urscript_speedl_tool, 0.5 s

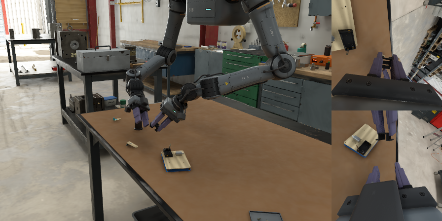R -103 457 1319, 20 59 -78, -63 -53 -56, 41. L -34 441 1230, -66 74 14, -75 -65 -10, 24. Base. Camera 594, 0 29 96, 100 -1 0

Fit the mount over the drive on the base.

speedl(in_tool([-0.180, -0.044, -0.002, 0.97, -0.66, -0.03]), a=5) # right
rq_move(152) # right
speedl(in_tool([0.001, -0.085, -0.010, 0.42, 0.02, 1.24]), a=5) # left
rq_move(213) # left
set_base([0.000, 0.000, 0.000])
